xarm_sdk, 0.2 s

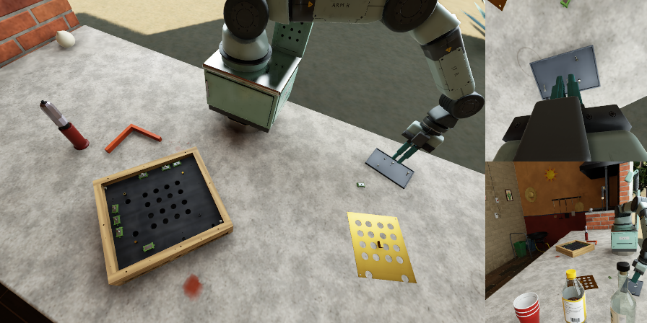R -33 564 50, 32 -13 -94, -38 -93 -1, 10. Camera 604 231 644, -51 -19 -84, -44 89 6
arm.set_servo_cartesian([-33.2, 563.9, 50.4, -179.7, -20.2, -22.3])
arm.set_gripper_position(93)

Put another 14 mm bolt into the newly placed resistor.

arm.set_servo_cartesian([-35.3, 566.8, 47.4, -179.8, -20.1, -22.0])
